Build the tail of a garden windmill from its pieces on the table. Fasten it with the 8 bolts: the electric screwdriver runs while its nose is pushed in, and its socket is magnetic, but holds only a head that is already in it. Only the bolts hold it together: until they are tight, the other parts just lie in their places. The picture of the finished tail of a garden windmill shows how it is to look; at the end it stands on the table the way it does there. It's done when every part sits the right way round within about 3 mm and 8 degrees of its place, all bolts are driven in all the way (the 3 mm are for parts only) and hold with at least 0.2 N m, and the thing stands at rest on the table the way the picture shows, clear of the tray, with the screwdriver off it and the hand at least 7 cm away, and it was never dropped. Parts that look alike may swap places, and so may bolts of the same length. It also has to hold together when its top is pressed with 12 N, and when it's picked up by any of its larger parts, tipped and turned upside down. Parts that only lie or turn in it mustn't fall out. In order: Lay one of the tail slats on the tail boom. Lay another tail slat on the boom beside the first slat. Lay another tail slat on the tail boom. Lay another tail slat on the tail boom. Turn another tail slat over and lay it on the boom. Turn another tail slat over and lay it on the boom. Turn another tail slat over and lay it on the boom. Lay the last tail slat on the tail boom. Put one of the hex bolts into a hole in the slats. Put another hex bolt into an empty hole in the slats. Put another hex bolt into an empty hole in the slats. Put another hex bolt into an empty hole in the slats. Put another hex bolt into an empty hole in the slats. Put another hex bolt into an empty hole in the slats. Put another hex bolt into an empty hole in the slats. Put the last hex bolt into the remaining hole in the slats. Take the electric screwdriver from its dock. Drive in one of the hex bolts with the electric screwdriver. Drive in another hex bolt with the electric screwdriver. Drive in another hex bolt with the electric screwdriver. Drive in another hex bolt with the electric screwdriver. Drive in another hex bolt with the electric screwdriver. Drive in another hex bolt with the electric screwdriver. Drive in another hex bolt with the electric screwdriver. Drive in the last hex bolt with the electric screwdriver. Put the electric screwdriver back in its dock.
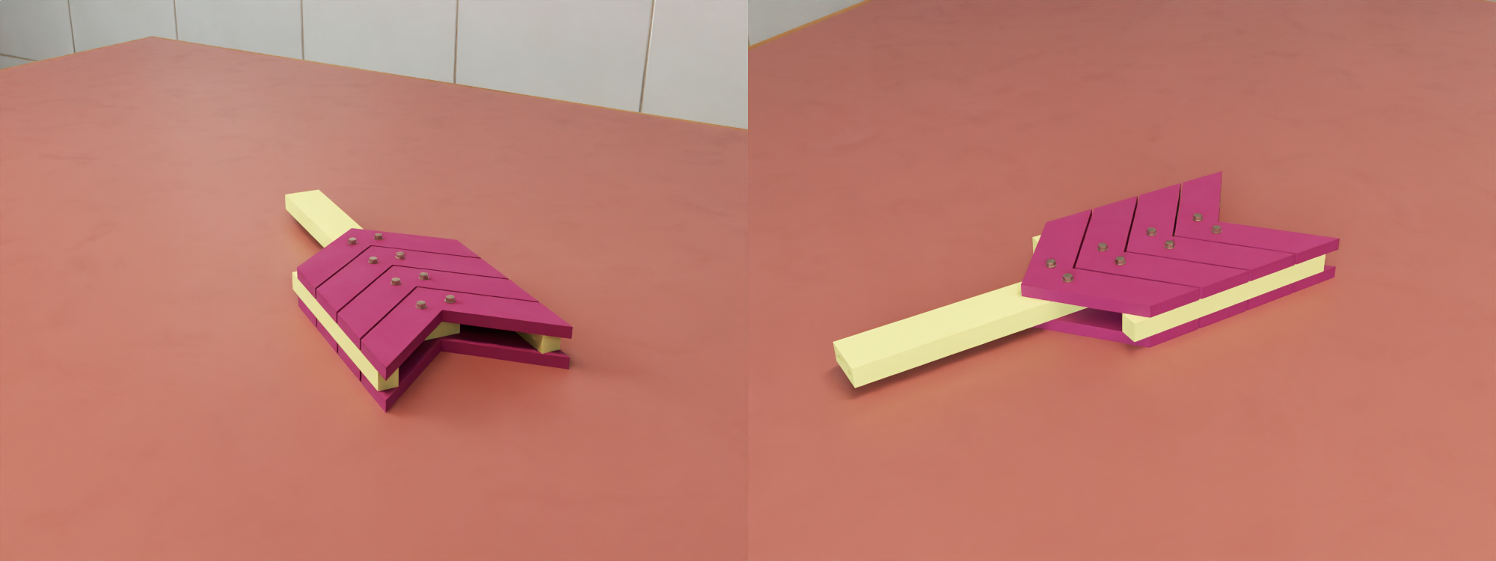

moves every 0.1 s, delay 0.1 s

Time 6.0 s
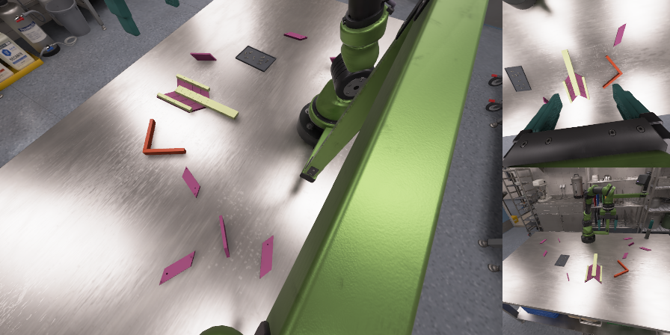C567 R451546347500600500448500414094e527502345

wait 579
R501499498500499501500
R502498496501497501460
R506496489502491504460
R511494480503483507460
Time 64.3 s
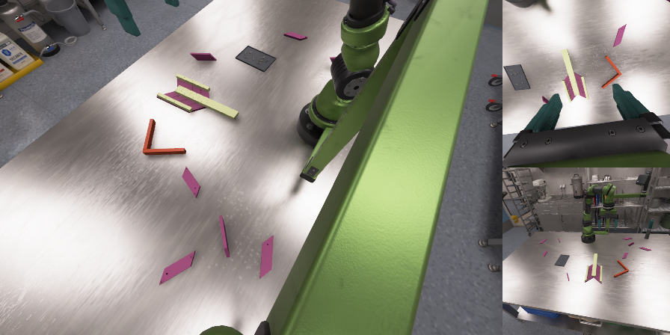C567 R451546346499600501451501413094e528502345

R519494469503474512500
R525498459503467515460
R528504456502464517466
R529511457501465517500
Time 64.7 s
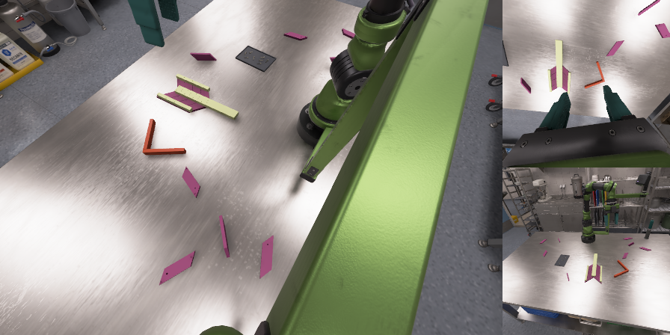C567 R460544331479598501491499400055e545497343

R530517460499467516500
R529522463497468515500
R529528466494469514500
R529533469493470513500
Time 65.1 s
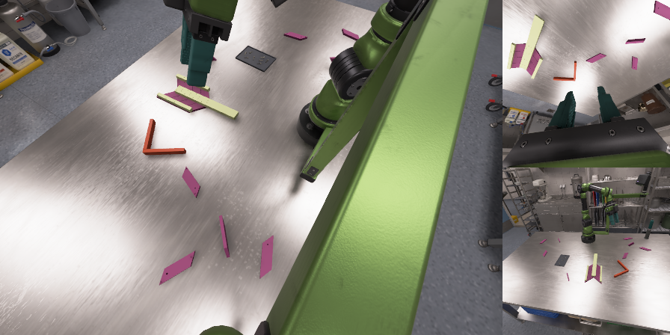C567 R472553315460590484539501408042e567497345

R525533475494476510500
R519528481495482507500
R512519488497488504500
R507510494498494502500
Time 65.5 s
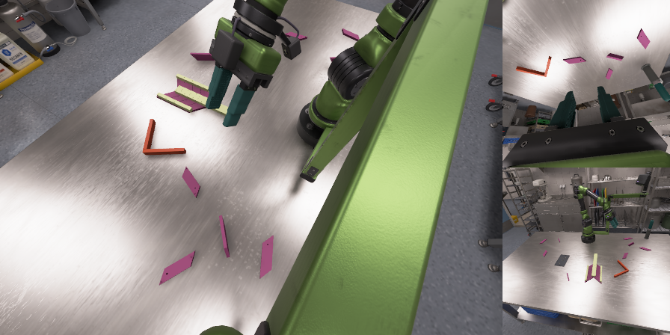C567 R482566305457582463567501426042e577499351

R503504498
R501501499500499500500
hold
hold
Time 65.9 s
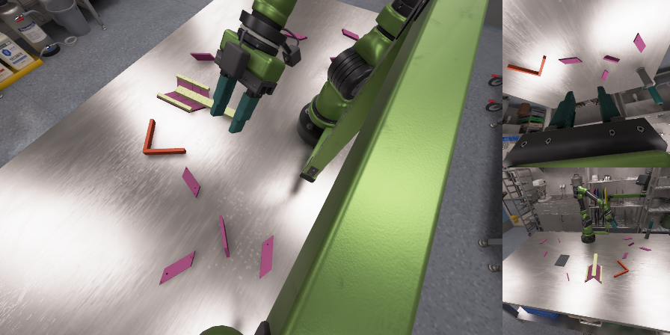C567 R483567303458581460570501428042e578500353

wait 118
R500501499
R500502497500499499500
R501505492501497498500
R503510485503495497500
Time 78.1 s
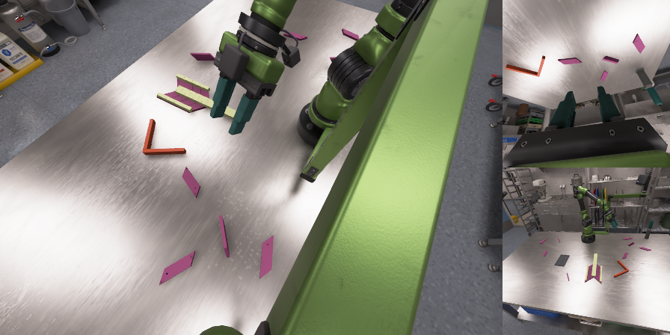C567 R483568303459582460571501429042e577499353

R505517476506492495500e480494486
R508524467508489494500
R510529462509487493500
R512530460509487493500
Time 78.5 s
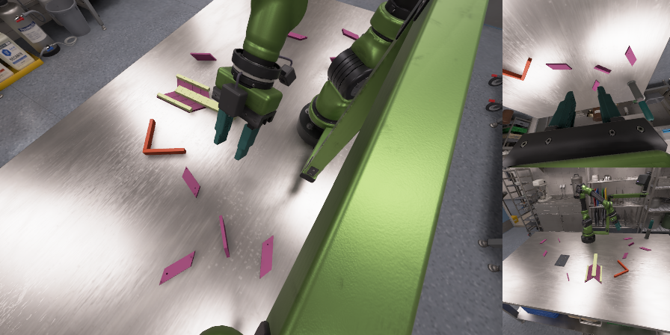C567 R486576291471588463579501439042e568497348

R512531461509487493500
R513532461510487494500
R514532462510487495500
R515531464510488495500e453510478
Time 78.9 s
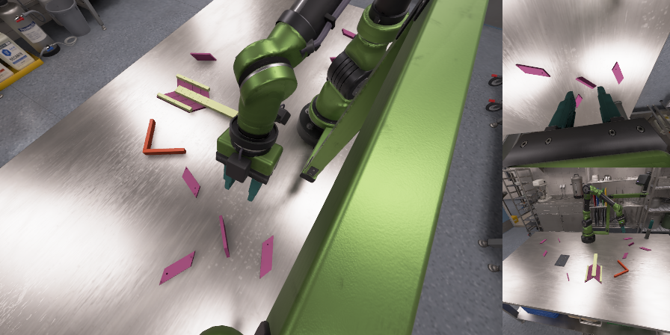C567 R491590274486595473590501456042e550497339

R515531465510488496500e450515479
R516532465509488496500e449520476
R518533465509488497500e453526471
R517532467509489498500e457530469
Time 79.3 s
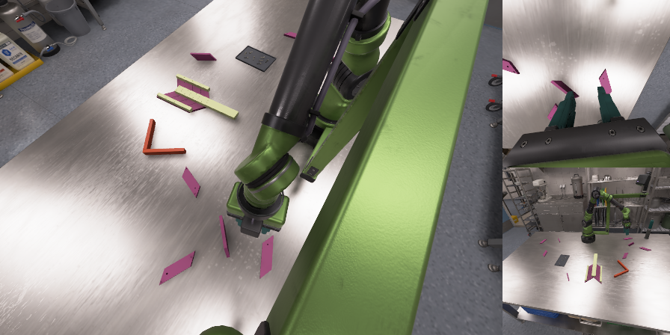C567 R498603259496599486596500473042e529503329

R516531470509490498500e463533468
R515532474508491498500e470534469
R512530480506493499500e477531474
R507524488503495500500e483524484
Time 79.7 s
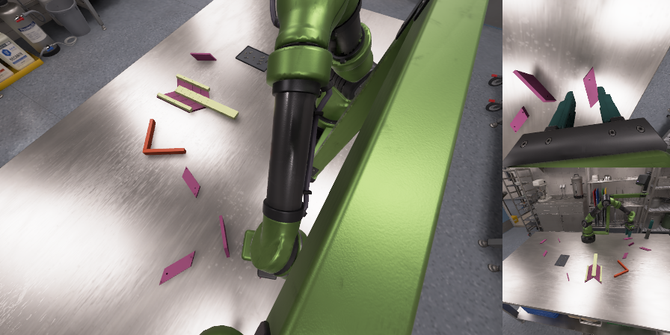C567 R504617247500600499599500486042e513517315

R503516494e487516493
R500509498
R500504499e494505500
R500501500500500500500
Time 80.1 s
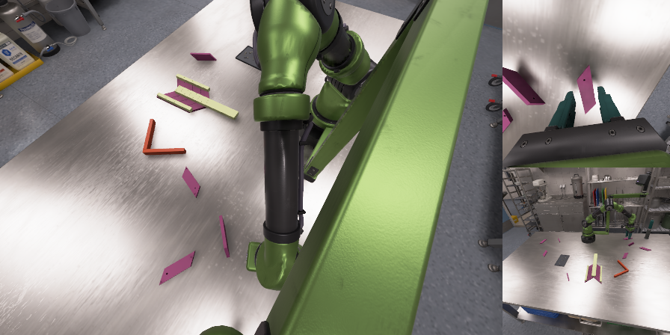C567 R505623244499600500599501489042e507524311

hold
hold
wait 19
R500502500
R500504500
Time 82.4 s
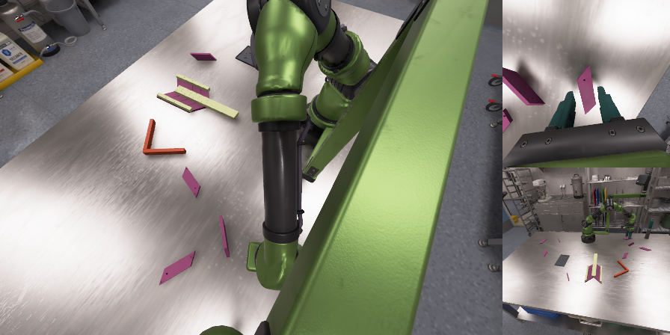C567 R505623244499600500599501489042e506525311

R501507500
R501509500
R501509500
R500506500500500500492
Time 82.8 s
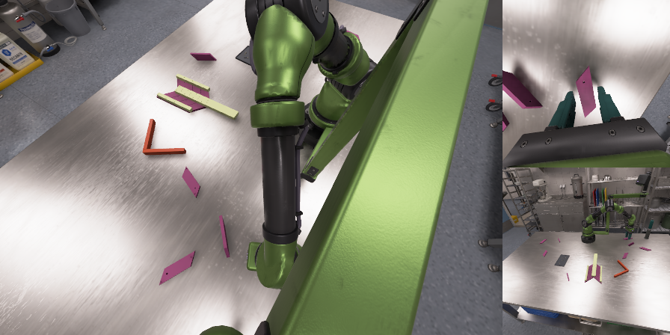C567 R506626244499600500599501489042e506526310

R500503500
hold
hold
hold
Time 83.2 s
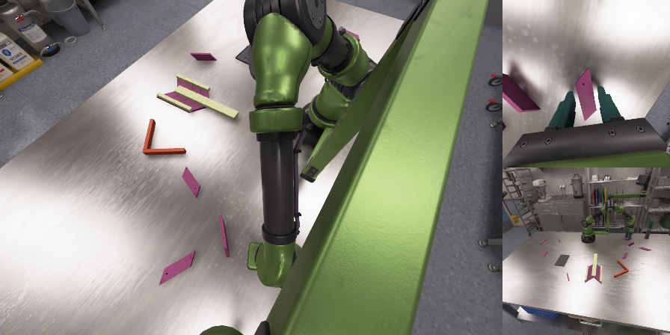C567 R506627245499600500599501489040e505527309

R500500500500500500492
hold
R500500500500500500492
hold
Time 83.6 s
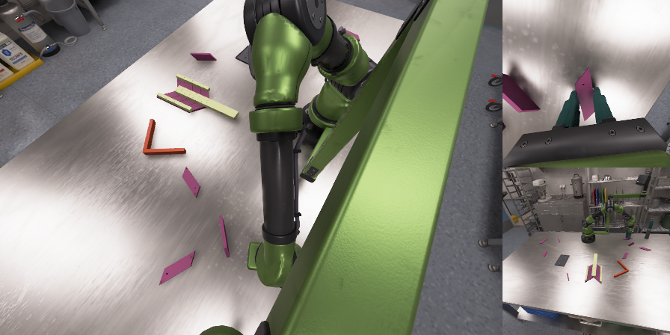C567 R506627245500600500599500489028e505527309

hold
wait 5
Re510493495
hold
hold
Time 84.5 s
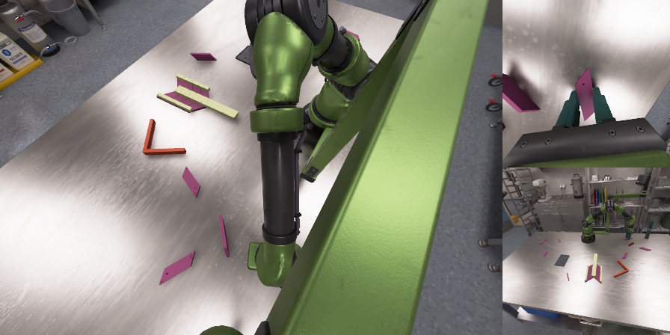C567 R506627245500600500599500489027e507526309

hold
hold
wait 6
R500498500
R500495500e497500503
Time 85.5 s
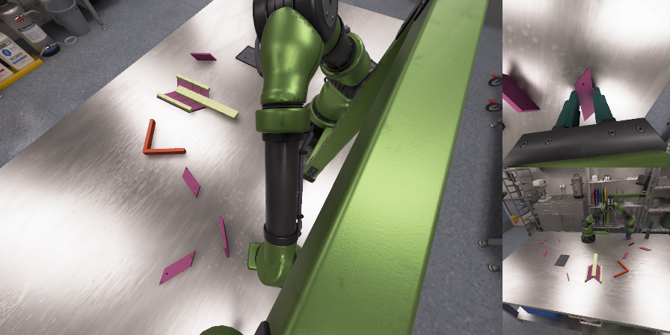C567 R506627245500600500599500489027e508525308

R497488502
R494482504500501500500
R486478510500504500500
R477476516500506500500
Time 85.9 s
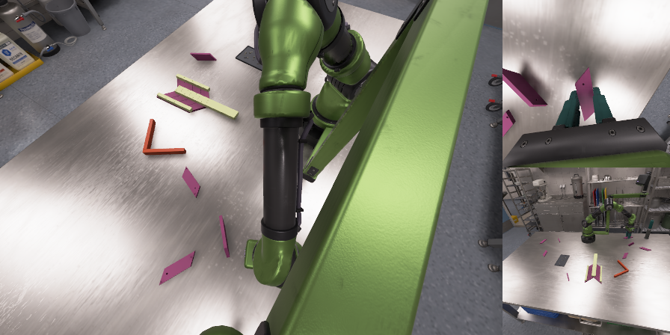C567 R504622246500600500599500488027e508524311

R468478522500508500500
R462482527500509500500
R459485532500510500500
R459486536500511500500
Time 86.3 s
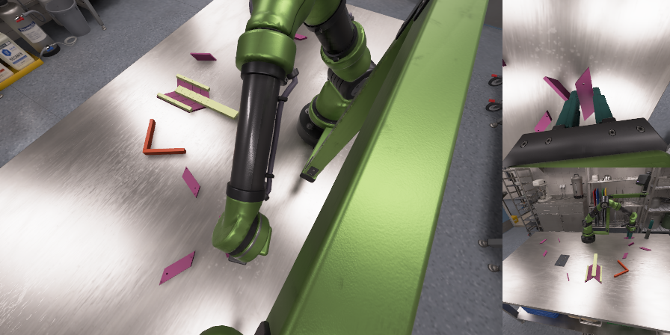C567 R490613256500600500597500476027e508518321

R460488537501511500500
R461490537501511500500
R462491537500510500500
R463493539500510500500e496499523
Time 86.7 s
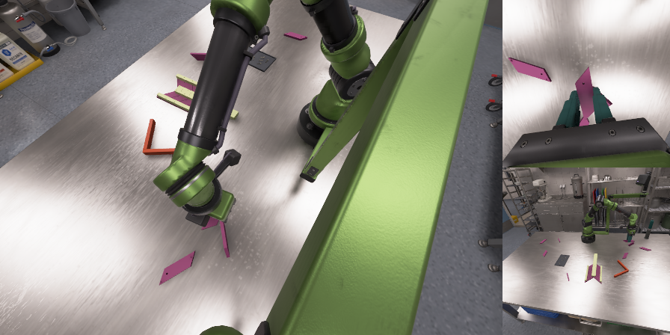C567 R473608272500600500592500461027e507515331

R465495540500510500500
R467496541500510500500
R467496542500510500500
R468497543501511500500
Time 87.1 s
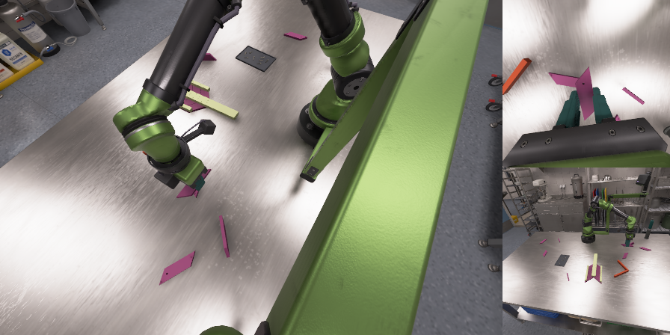C567 R458606289500600500585500447027e506515340

R469498545501511500500
R470498545500510501500
R471499547500510501500
R473500548500510500500
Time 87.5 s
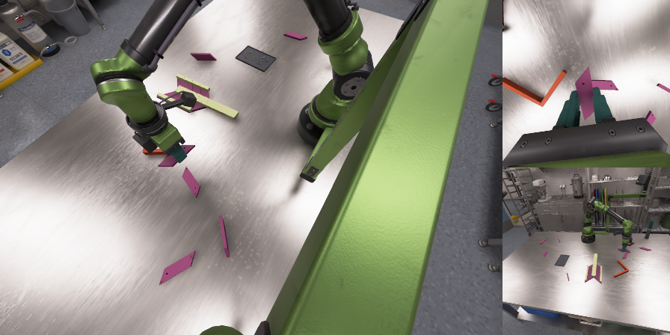C567 R445605308500600500576500435027e504516347

R475501549500510500500
R476501550500510500500
R477502551501510500500
R479503552501510500500e493512520
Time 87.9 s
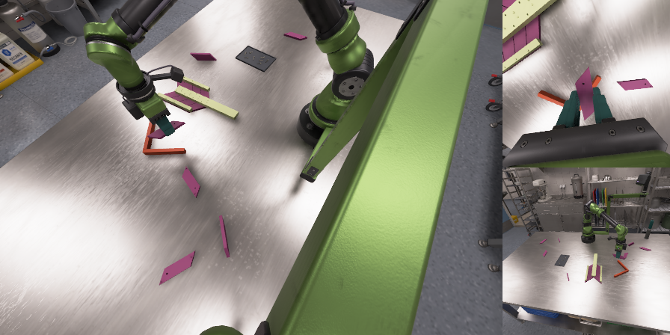C567 R434605329500600500565500424027e502519355

R481504552500510501500
R482506553500511500500
R483508554500511500500
R485510556500510500500
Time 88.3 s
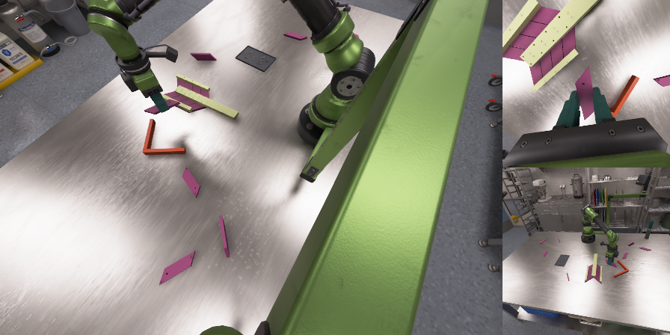C567 R426607352501600500552500415027e499525363

R487512554501510501500
R489513548501509501500
R492515539500507500500
R495517530500505500500
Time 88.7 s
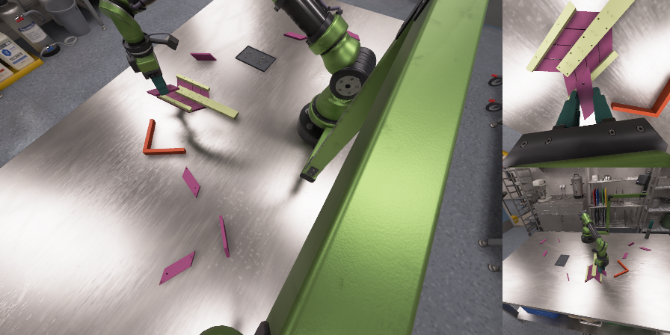C567 R421612374500600500540500408027e496532370

R497517518500504500500
R498515509
R499510503
R500506500
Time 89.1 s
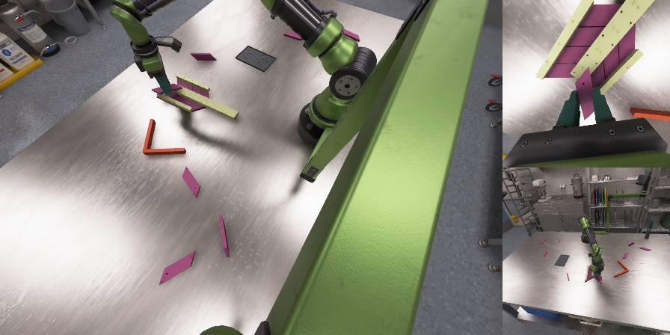C567 R419619381501600500536500407027e493539374

hold
hold
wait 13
R500501501
R500502501
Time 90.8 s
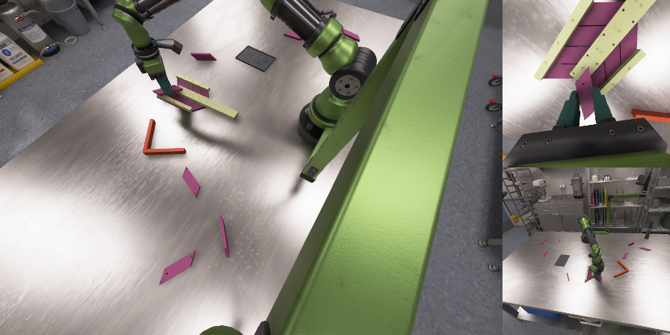C567 R419620381500600500536500407027e493539374

R500503501
R500504500501500500500
R500504500
R500502500500500500514
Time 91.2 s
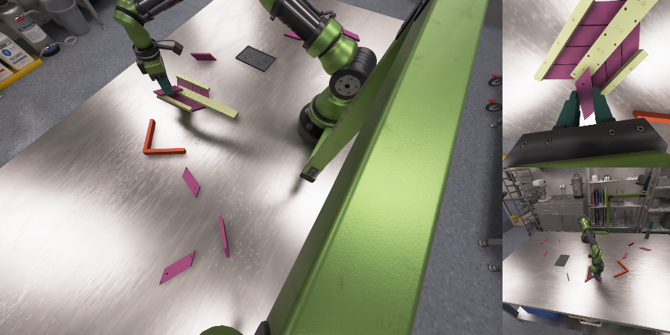C567 R420621381500600500536500407027e493540374

R500501500500500500504
hold
hold
R500500500
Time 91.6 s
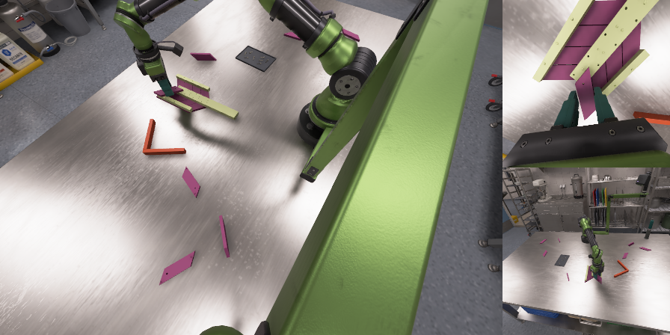C567 R420622381501600501536500407031e493540374

hold
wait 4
Re498498493
hold
hold
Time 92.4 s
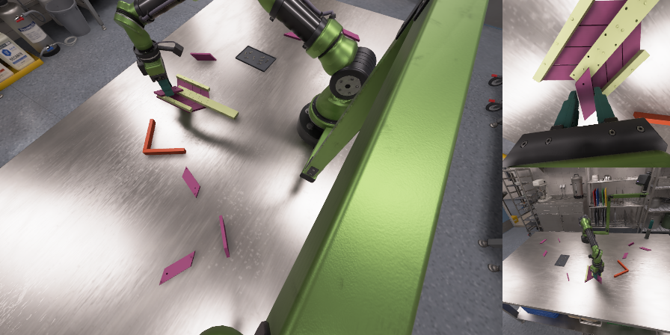C567 R420622381501600501536500407031e493539373

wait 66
R500499500
R500496500
R501490502
R503484505500501500511
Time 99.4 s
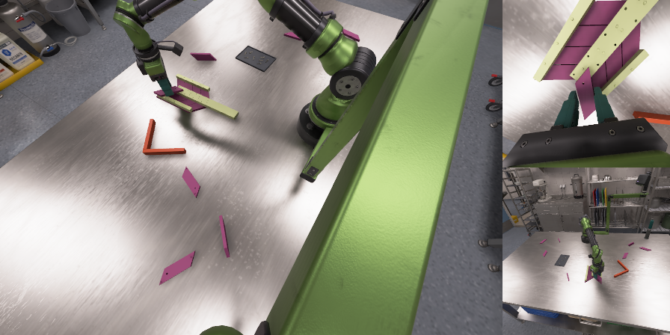C567 R420621381501600501536500407031e493539372

R509481513500502500500
R516480522500504500500
R523483532500506500500
R528487539500507500500
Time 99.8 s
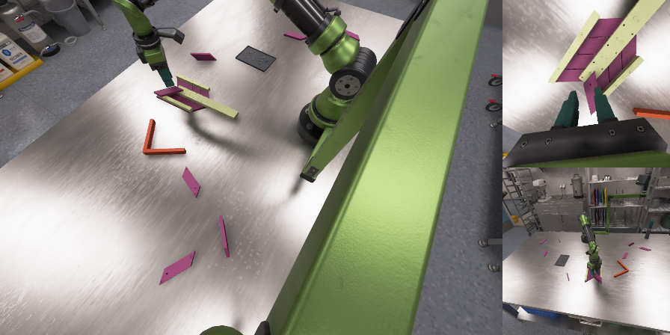C567 R423613386500600501533501406031e497534374

R532490541499507499500
R535491542500507499500
R538491542500508500500
R541492542500508500500
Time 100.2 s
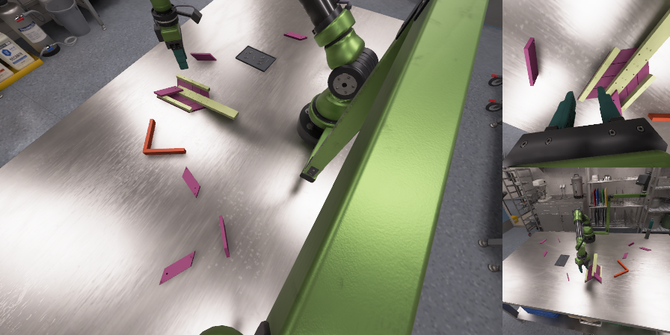C567 R437609403501600500523500403042e506526380

R542493541500508500500
R541494539500508500500
R542495537500508500500
R543496535500508499500
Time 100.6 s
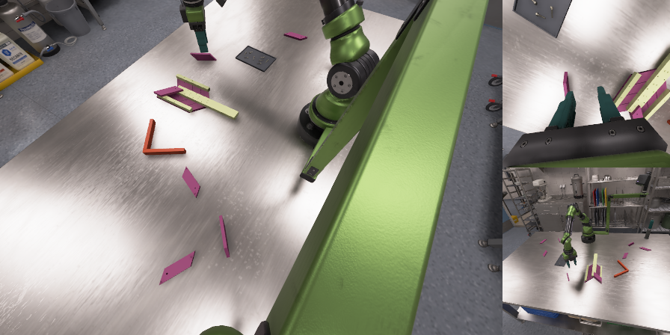C567 R454605421500600500511500401042e518520386

R544497534500508499500
R545498533500508500500
R546500532500508500500
R547500531500507500500
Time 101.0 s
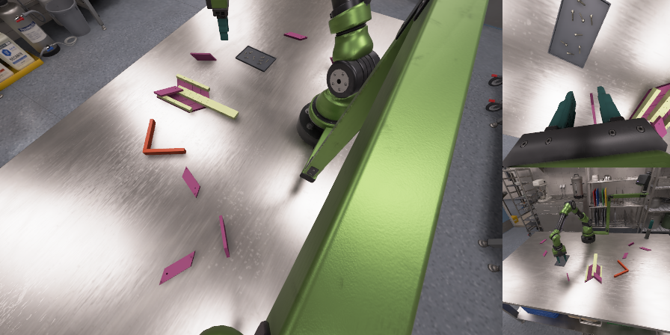C567 R473604436500600500499500400042e527517389

R548499530500507500500
R549500528500508500500e523498508
R549500526500508499500
R550500525500508499500
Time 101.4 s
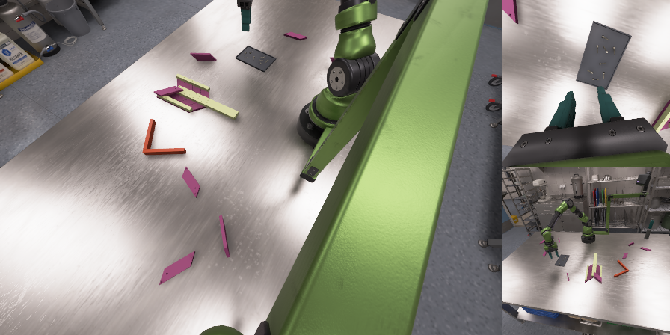C567 R493604448500600500488500401042e537515392

R550501524501508500500
R551501522501508500500
R552502520500507500500
R553502518500507500500
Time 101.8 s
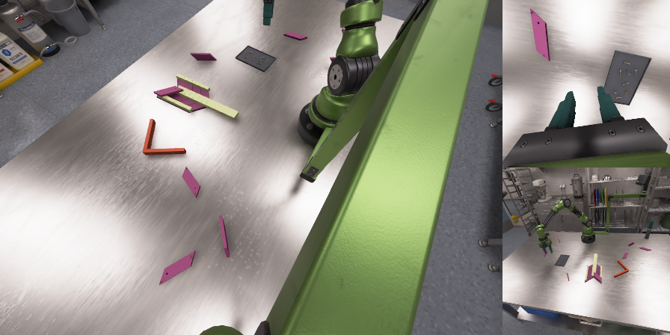C567 R515604459501600500477500403042e545515394

R554503517500508500500e512502504
R554503516500508500500e507503504
R553503514500508499500e505504505
R554504513500508499500e504506507
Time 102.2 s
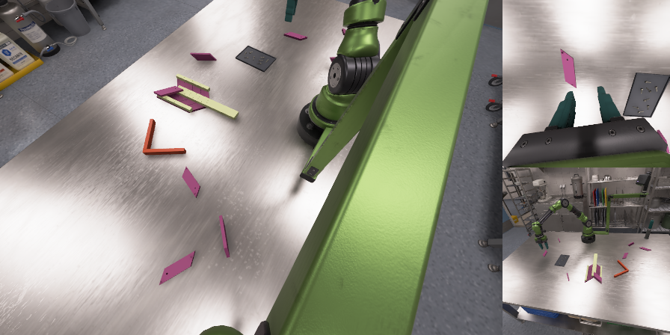C567 R538606466500600500466500406042e551516396

R554505512500507500500e503508509
R554506510500507500500e505510510
R556507509500508500500e505512512
R558508508501509500500e504516514
